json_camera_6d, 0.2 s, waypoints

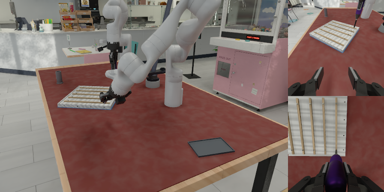R -186 -189 1339, -1 94 35, 10 -35 93, 35. L -146 14 981, -36 35 86, 88 -17 44, 60. Camera 489, 0 -93 -36
{"right": {"position": [-0.186, -0.189, 1.339], "rotation": [-0.995, -0.048, 0.091, 0.102, -0.346, 0.933], "gripper": 0.035}, "left": {"position": [-0.146, 0.014, 0.981], "rotation": [-0.299, -0.922, 0.247, 0.883, -0.170, 0.438], "gripper": 0.060}}

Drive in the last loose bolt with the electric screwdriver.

{"right": {"position": [-0.186, -0.183, 1.342], "rotation": [-0.995, -0.048, 0.091, 0.103, -0.341, 0.934], "gripper": 0.000}, "left": {"position": [-0.146, 0.014, 0.981], "rotation": [-0.300, -0.922, 0.247, 0.883, -0.170, 0.438], "gripper": 0.060}}
